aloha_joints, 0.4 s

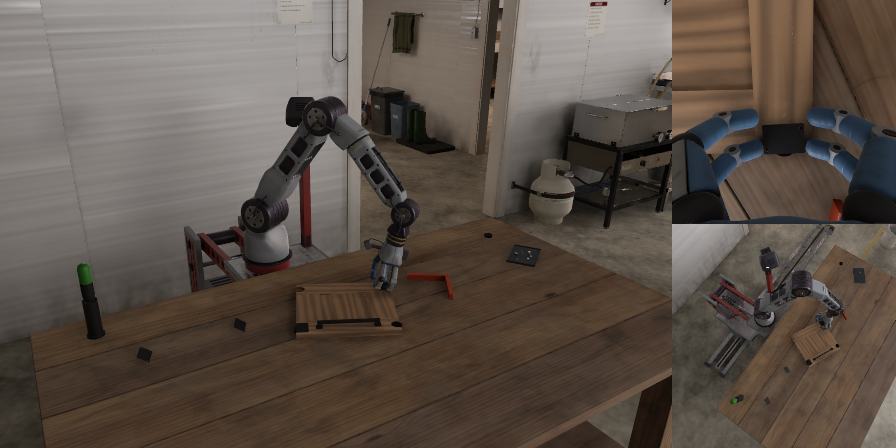R joints -32 29 111 -11 54 -114, 725 206 20, -12 -27 -96, -90 43 -1, 45, tips 18 -31 130, 18 30 131, -18 30 130, -18 -30 131. Torso joints 250. Base. Camera 2031 -683 881, -81 45 -38, 49 87 0
[-0.564, 0.507, 1.938, -0.199, 0.950, -1.988, 0.36, 0.018, -0.031, 0.130, 0.018, 0.030, 0.131, -0.018, 0.030, 0.130, -0.018, -0.030, 0.131, 0.250, 0.000, 0.000, 0.000]

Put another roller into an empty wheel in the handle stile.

[-0.565, 0.490, 1.927, -0.190, 0.972, -1.997, 0.38, 0.018, -0.031, 0.131, 0.018, 0.032, 0.131, -0.018, 0.031, 0.131, -0.018, -0.032, 0.131, 0.250, 0.000, 0.000, 0.000]
